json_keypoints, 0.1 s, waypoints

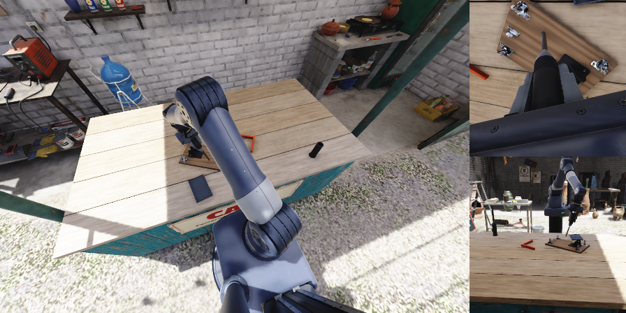R 576 160 955, 2 -23 -97, -31 92 -23, 32. Base. Camera 10 132 1604, 54 -18 -82, -31 -95 0
{"arm": {"points": [573.0, 188.3, 1071.9, 583.9, 136.1, 961.2, 567.7, 184.4, 949.2]}, "base": [0.0, 0.0, 0.000]}

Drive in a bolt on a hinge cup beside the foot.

{"arm": {"points": [588.6, 212.2, 1093.7, 600.7, 185.8, 976.8, 594.7, 204.6, 973.6]}, "base": [0.0, -0.3, 0.000]}
